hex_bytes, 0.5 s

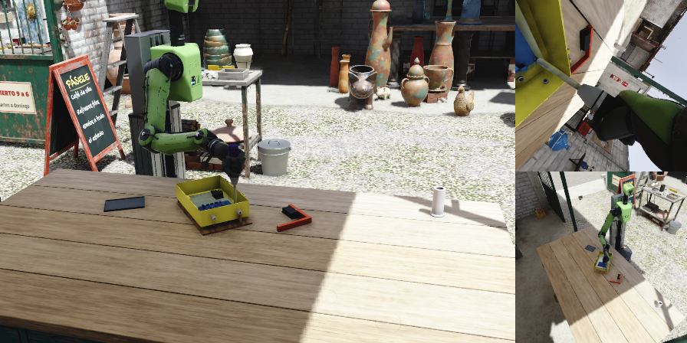R -102 630 1611, -1 12 -99, 99 12 1, 0, tips 36 62 103, 20 35 71, 5 34 71, -9 30 66. Base. Camera 1590, -1 37 93, 100 3 0

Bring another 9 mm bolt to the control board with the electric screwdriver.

800800800800800800FFF800800800800800800800800800800800800800800800
